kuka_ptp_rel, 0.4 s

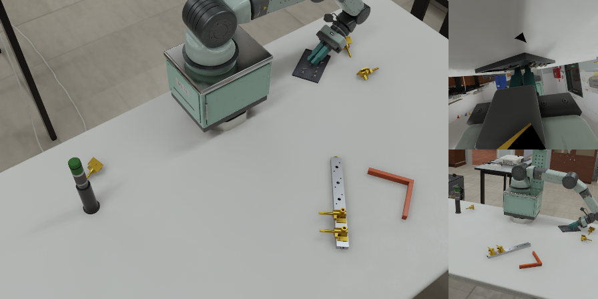R joints -87 86 7 54 -9 97 1, 12 391 21, 5 -83 -56, 100 5 0, 8. Camera 962 -648 1276, -50 35 -79, 57 82 0

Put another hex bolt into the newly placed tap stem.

PTP_REL {A1 0.71, A2 -5.49, A3 -0.87, A4 7.29, A5 0.00, A6 -2.49, A7 2.05}
GRIP(0.0)
